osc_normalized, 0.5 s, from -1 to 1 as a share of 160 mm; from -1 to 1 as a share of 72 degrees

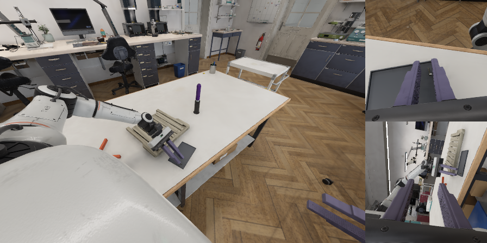R 433 -177 980, 0 100 0, 1 0 -100, 46. L 383 268 801, 7 -76 -65, -100 -9 0, 21. Base. Head 38 42. Camera 135 52 1356, 58 46 -67, 62 -78 0

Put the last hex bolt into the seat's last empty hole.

[0.000, 0.000, 0.000, 0.000, 0.000, 0.000, 0.28, 0.001, 0.004, -0.014, -0.001, 0.001, 0.001, 0.67, 0.000, 0.000, 0.000, 0.000, 0.000]
